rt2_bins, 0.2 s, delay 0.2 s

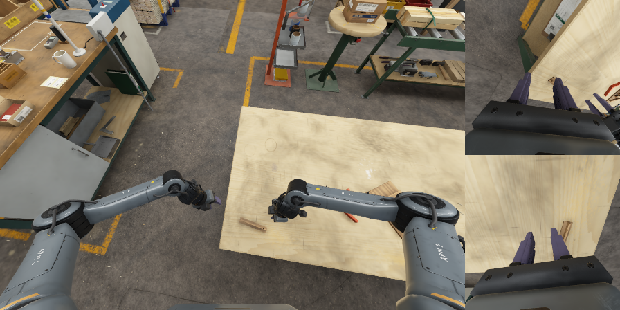R 301 -205 115, 0 0 -100, -100 1 0, 34. L 340 91 132, -6 -38 -92, 33 -88 34, 46. Base. Head 0 64. Camera 222 0 928, 44 0 -90, 0 -100 0

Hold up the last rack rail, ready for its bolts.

0 118 159 119 128 128 106 162 136 141 139 106 137 143 131 128 128 128 128 128
